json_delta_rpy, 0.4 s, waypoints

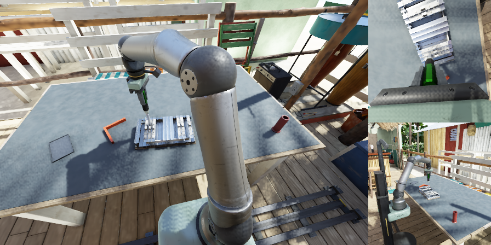R 541 215 229, 0 1 -100, -95 32 1, 27. Base. Camera 9 134 630, 66 -14 -74, -20 -98 0

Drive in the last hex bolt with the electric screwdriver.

{"arm": {"position": {"x": 1.0, "y": -0.2, "z": -4.4}, "rotation": {"roll": -0.1, "pitch": -0.2, "yaw": -0.1}, "grip": 0.00}}
